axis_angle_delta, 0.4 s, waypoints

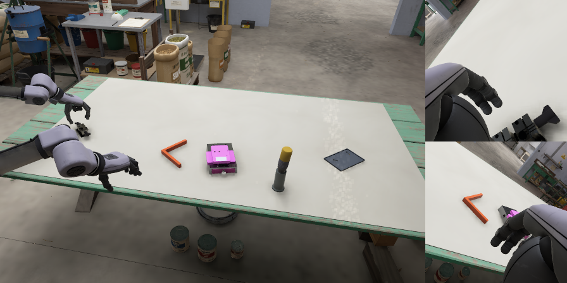R 418 -271 172, 13 11 -99, 75 64 17, 66, tips 14 6 124, 24 87 125, 5 87 125, -14 88 122, -37 87 110. L 268 313 81, -1 0 -100, -93 -36 1, 57, tips 15 -11 125, 24 -83 125, 5 -83 125, -11 -40 66, -27 -38 60. Base. Camera 459 -1042 827, 27 77 -58, 95 -32 1

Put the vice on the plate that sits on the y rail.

right position: 0.0 0.0 0.0; gripper: 6.6; thumb: 0.0 0.0 0.0; index: 0.0 0.0 0.0; middle: 0.0 0.1 0.0; ring: 0.0 0.0 0.0; little: 0.0 0.0 0.0
left position: -0.2 0.4 -6.6; rotation: -0.49 -0.62 0.61 0.6; gripper: 5.7; thumb: 0.0 0.0 0.0; index: 0.0 0.0 0.0; middle: 0.0 0.0 0.0; ring: 0.0 0.0 0.0; little: 0.0 0.0 0.0
base: 0.0 0.0 0.0
